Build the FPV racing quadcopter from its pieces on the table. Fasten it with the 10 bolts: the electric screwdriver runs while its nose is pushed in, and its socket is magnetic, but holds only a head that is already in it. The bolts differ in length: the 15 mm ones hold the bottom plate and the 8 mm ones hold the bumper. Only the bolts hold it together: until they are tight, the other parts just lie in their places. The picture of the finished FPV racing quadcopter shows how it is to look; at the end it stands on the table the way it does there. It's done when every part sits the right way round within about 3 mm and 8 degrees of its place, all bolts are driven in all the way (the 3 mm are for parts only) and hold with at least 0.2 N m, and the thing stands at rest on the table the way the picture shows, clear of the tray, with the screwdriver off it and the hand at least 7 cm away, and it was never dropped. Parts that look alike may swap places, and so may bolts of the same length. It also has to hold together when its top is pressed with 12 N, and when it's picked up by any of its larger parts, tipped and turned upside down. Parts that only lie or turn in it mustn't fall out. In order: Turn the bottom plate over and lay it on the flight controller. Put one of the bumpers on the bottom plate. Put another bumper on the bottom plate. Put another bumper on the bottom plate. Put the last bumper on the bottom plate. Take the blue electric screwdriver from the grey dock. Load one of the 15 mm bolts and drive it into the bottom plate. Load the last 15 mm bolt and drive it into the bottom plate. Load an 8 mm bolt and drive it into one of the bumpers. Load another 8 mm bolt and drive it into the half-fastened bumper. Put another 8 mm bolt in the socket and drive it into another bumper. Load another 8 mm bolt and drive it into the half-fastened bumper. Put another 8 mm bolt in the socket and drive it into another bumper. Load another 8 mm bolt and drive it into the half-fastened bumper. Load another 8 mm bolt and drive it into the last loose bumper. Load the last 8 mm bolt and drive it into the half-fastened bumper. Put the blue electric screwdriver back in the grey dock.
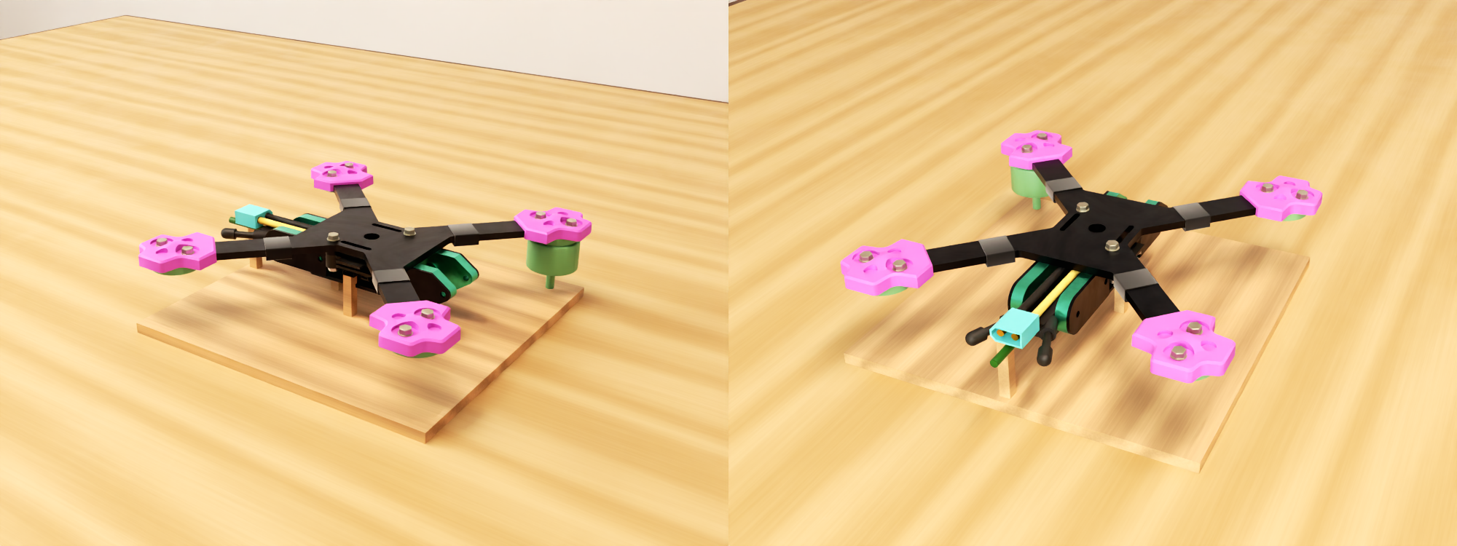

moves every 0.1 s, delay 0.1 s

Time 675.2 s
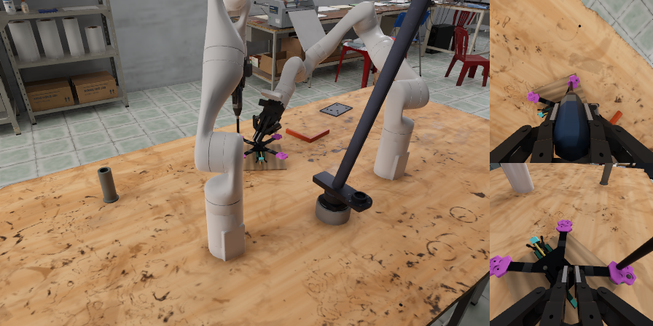C532 R508662544451564440422500563009e610567607 L489628553501600500533500594034e490521479

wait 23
L500500500
L500502500
L500505500
L500506500
L500506500
L500505500
L500506500
hold
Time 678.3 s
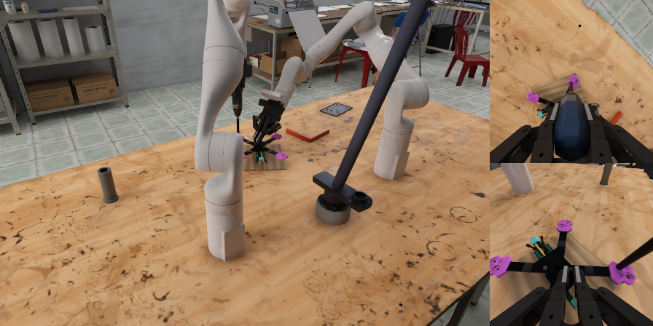C532 R508662544451564440422500563009e610567607 L489628553501600500533500594034e490521480

hold
hold
hold
L500506500
hold
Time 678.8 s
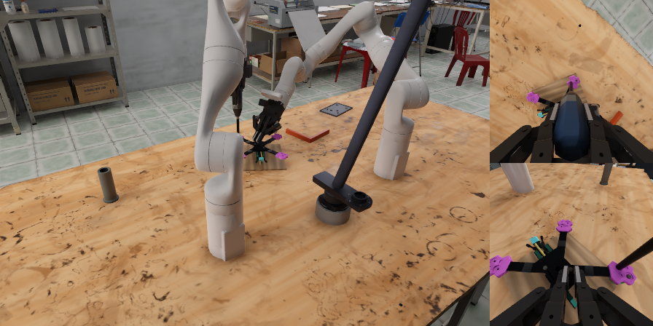C532 R508662544451564440423500563009e610567607 L489628553501600499533500594034e490521480

hold
hold
hold
hold
L500506500
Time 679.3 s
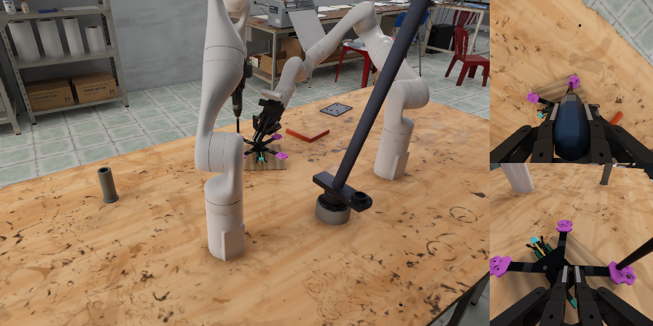C532 R508662544451564440423500563009e610567607 L489629553501600499533500594034e490521480

hold
hold
hold
hold
hold
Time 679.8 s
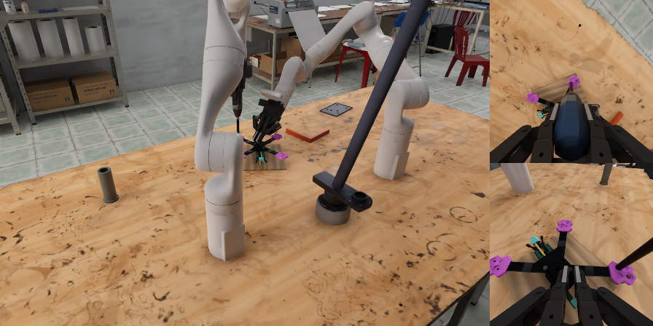C532 R508662544451564440423500563009e610567607 L489629553501600499533500594034e490521480

hold
L500506500
hold
hold
hold
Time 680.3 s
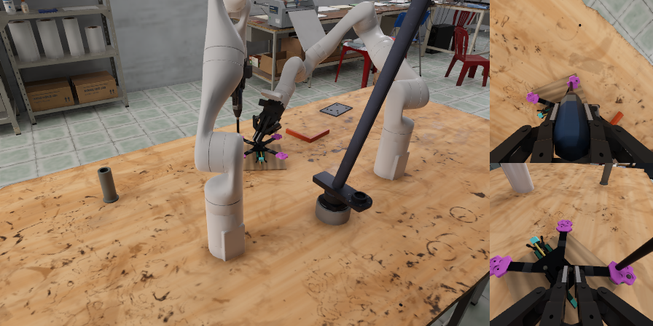C532 R508662544451564440423500563009e610567607 L489629553501600499533500594034e490521480

hold
hold
L500506500
hold
hold
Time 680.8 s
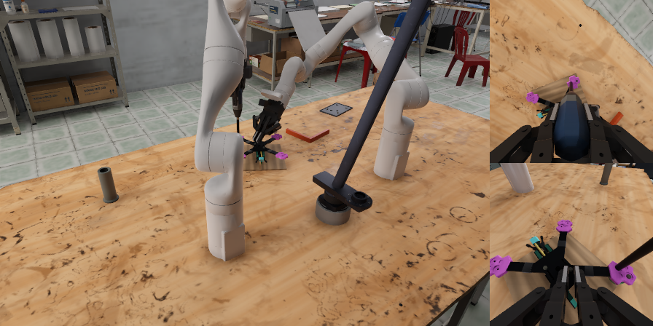C532 R508662544451564440423500563009e610567607 L489629553501600499533500594034e490521480

hold
hold
hold
hold
hold
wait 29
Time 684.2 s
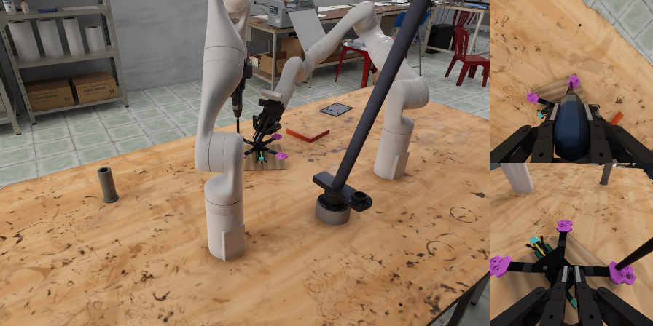C532 R508662544451564440423500563009e610567607 L489629553501600499533500594034e490521480

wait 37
L500505500
L500504500
L500503500
L500501500
L500498500
L500496500
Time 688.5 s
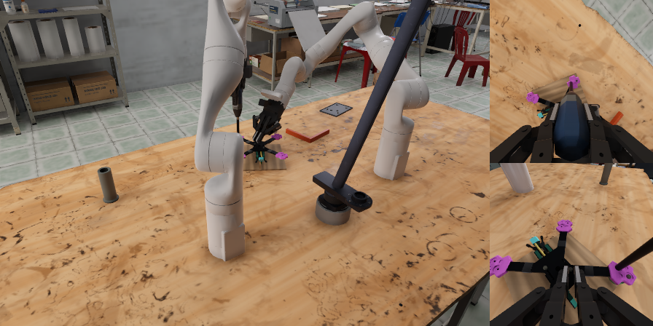C532 R508662544451564440423500563009e610567607 L489629553501600499533500594034e490521480

L500492500
R500502500 L500486500
R501501500 L500482500
R503498502500500499500 L500485500
R506494506 L501488499
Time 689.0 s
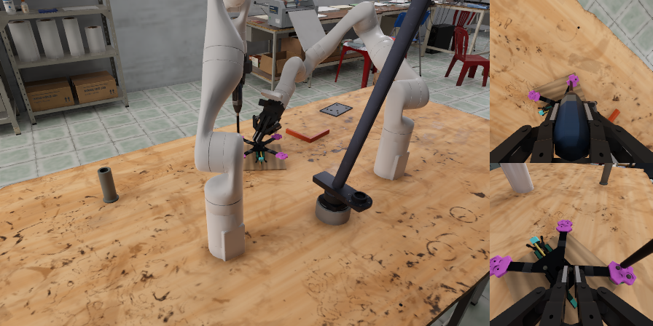C532 R508662544451564441423500563009e610567607 L489624553501600501533499594034e489520478

R510490512501501497500 L501489500
R515489518502502495500 L501493500
R520490523502503493500 L500496500
R524493528502504492500
R528495530502504491500
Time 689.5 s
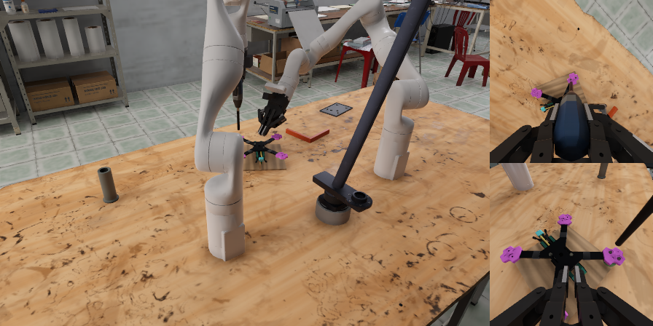C532 R514658551454568443425504566008e615559603 L490620553501600500533500594034e490519477

R533497536503504489500
R536498538503504488500 L500499501
R535499539503505488500
R534500538503505488500 L500499500
R533499537504505488500
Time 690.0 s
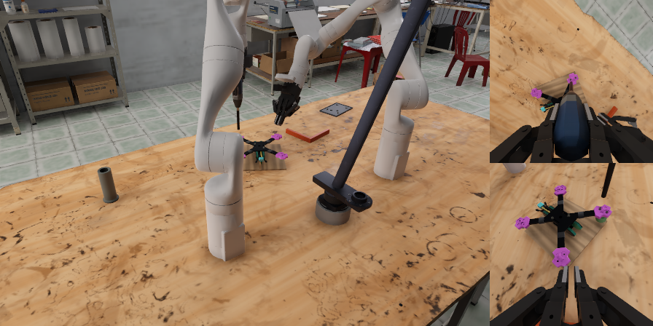C532 R531656570463579451432514572008e623547596 L489619553501600500533500594034e489519477

R533499537504505489500
R534499538504506489500
R536500540504506488500
R535500539505506488500
R534501538505506488500
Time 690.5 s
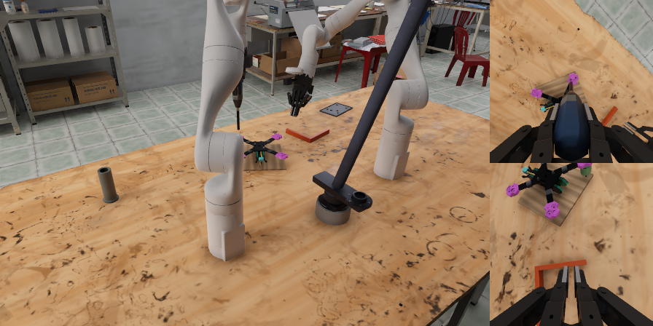C532 R549656591476588460444521580008e625540591 L489619553501600500533500594034e489519477

R533500536505506489500
R533501537505506490500
R533502540506506490500
R534502542506506489500
R534501540506506489500
